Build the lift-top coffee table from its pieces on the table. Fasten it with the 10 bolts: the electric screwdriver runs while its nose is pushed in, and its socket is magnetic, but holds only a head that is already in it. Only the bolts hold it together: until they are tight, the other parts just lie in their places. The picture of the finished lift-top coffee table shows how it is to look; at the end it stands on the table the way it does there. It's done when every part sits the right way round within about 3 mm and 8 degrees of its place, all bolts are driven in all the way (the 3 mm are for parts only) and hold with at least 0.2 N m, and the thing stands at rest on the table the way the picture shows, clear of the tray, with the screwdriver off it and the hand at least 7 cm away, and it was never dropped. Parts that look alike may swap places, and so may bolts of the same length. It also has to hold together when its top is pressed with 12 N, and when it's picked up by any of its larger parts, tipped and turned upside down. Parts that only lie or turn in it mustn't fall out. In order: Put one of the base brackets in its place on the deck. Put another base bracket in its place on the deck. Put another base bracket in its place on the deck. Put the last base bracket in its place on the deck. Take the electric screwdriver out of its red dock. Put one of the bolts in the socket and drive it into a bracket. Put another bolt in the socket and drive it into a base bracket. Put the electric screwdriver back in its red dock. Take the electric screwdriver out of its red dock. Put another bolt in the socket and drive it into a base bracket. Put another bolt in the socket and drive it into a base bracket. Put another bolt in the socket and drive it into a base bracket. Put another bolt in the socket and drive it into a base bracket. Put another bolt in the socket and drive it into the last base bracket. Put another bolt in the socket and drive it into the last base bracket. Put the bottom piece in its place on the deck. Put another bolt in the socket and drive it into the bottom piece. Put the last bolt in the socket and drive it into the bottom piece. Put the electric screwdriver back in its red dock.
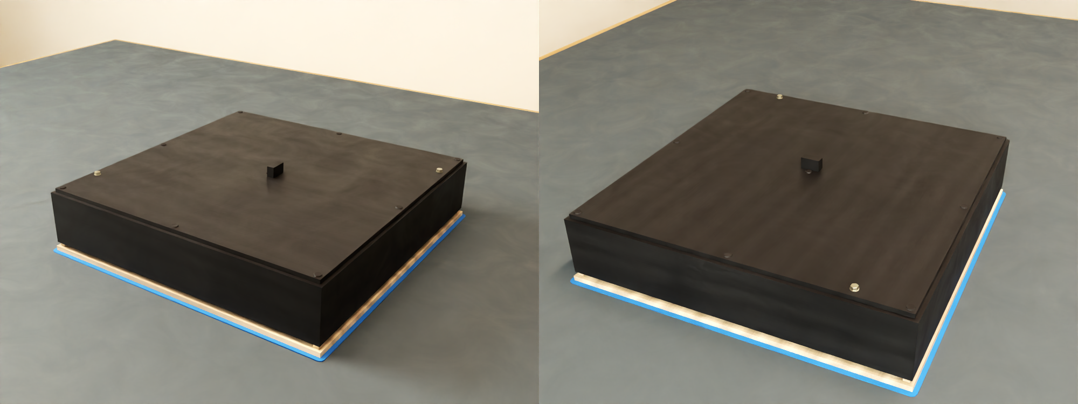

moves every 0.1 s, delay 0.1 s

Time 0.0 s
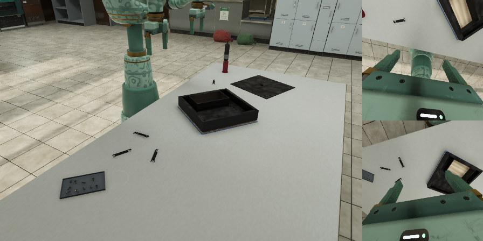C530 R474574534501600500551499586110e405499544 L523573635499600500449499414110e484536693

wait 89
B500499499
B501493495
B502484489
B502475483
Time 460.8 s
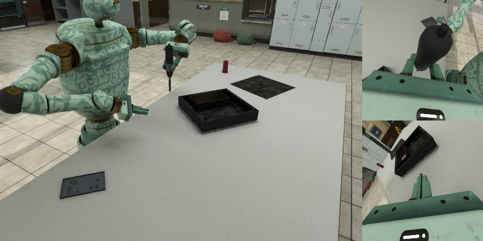C530 R463633503584540537522537410002e360590440 L486591522462564433413500549035e507577628

R522489535482489476500
R525490531486493481500
R528492526491496487500
R528494520495498494500
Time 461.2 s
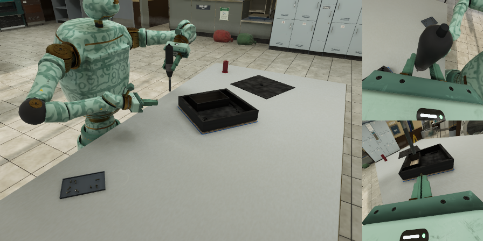C530 R474629517588522542542504409002e373602443 L486591522462564433413500549035e506577628

R527494516
R522496512500500500500
R516498509
R510498505
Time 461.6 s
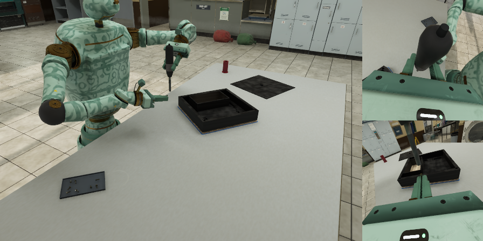C530 R484627523588520543543500410002e388604446 L486591522462564433413500549035e506577628

R505499503
hold
hold
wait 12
L499501501
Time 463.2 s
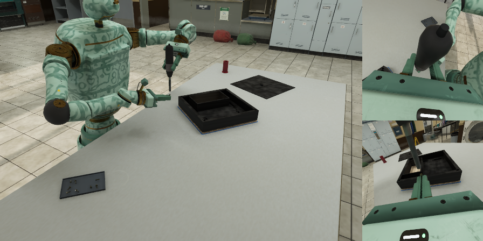C530 R487626524588520543543501410002e391605447 L486591522462564433413500549035e507577628

L499506501
L499507501
R499498500 L499504501
R499498500 L499502500
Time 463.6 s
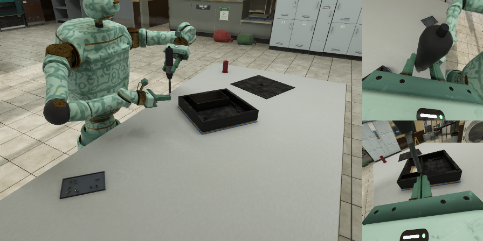C530 R487626524588520543543501410002e391605447 L485593522462564433413500549035e506579628

L499501499
L500500500
L501499502
L500499502
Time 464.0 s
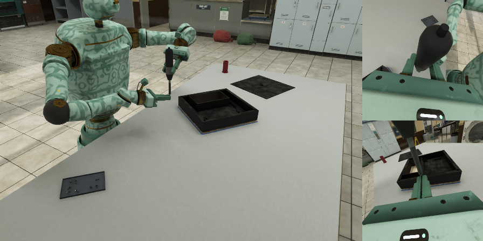C530 R487626524588520543543501410002e391604447 L485594521462564433413500549035e506579628

L497499501
L498499500
L500499499
L501499500500495500500
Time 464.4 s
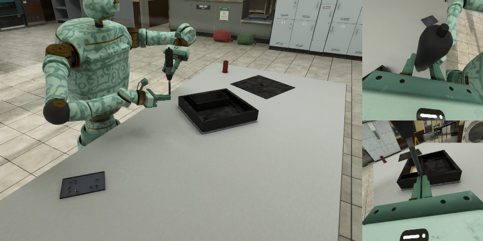C530 R487626524588520543543501410002e391604447 L485594521462564433413500549035e506579628

L501499501500487500500
R499499501 L501498502500482500500
L500498500500481500500
L501499500500481499500
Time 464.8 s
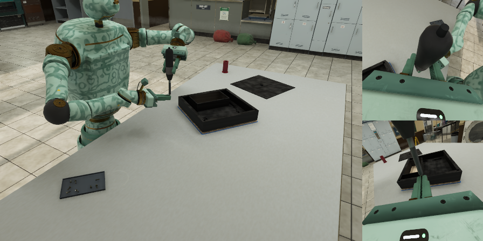C530 R487626524588520543543500410002e391604447 L486594521477564427405500530035e506577631

L502499500500482499500
L502498501500482500500
L501498502500481500500
L501499501500481499500
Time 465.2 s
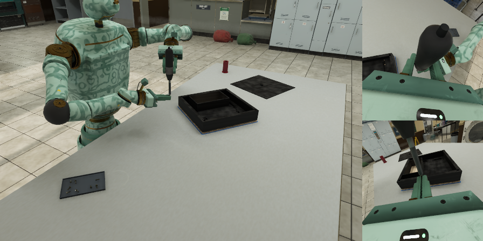C530 R487626524588520543543501410002e391604447 L487594521495564423400500506035e506572633

L501499500500481500500
L502499500501481500500
L502498501500482500500
L501499502500482500500
